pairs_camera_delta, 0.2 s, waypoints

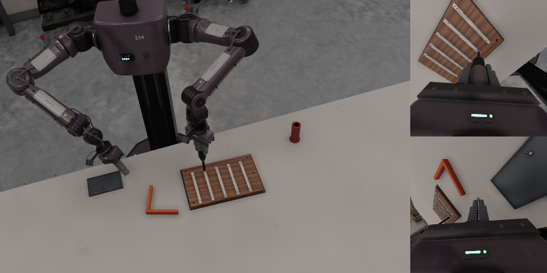R -336 149 1906, 57 72 39, -66 12 74, 2. L -15 53 1834, 7 67 74, -78 -42 46, 31. Base. Camera 2324, -7 -66 -75

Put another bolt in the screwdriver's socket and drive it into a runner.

R: position x=+9 y=-5 z=-1 rotation rx=-12.9 ry=-7.1 rz=-9.5 grip=-2 | L: position x=+0 y=+2 z=+3 rotation rx=-0.1 ry=-0.3 rz=+0.4 grip=-31 | base forward=+0 left=+0 turn_left=+0.0
